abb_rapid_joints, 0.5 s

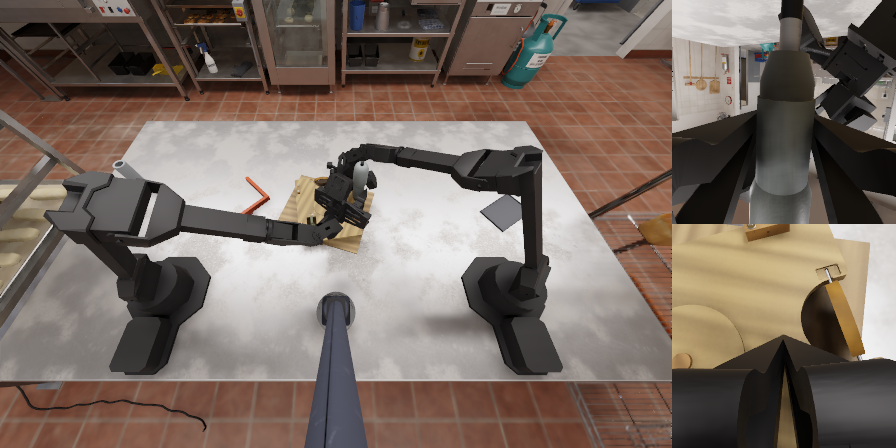R joints 49 37 75 31 43 -56, 401 29 809, 4 58 -82, 100 -7 0, 0. L joints 81 23 100 -107 48 -55, 290 -64 940, 81 -56 -18, 57 82 1, 29. Head 0 60. Camera -93 0 1412, 50 0 -87, 0 -100 0
T_ROB_R: MoveAbsJ [48.8,37.4,75.1,31.3,42.6,-55.8], vmax, fine, tool0;
T_ROB_R: g_MoveTo 0.0;
T_ROB_L: MoveAbsJ [81.1,23.2,99.8,-107.2,48.2,-55.1], vmax, fine, tool0;
T_ROB_L: g_MoveTo 29.3;
Set_head [0.0,59.9];

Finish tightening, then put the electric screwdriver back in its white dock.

T_ROB_L: MoveAbsJ [81.2,22.7,99.5,-106.7,48.1,-56.0], vmax, fine, tool0;
T_ROB_L: g_MoveTo 19.2;
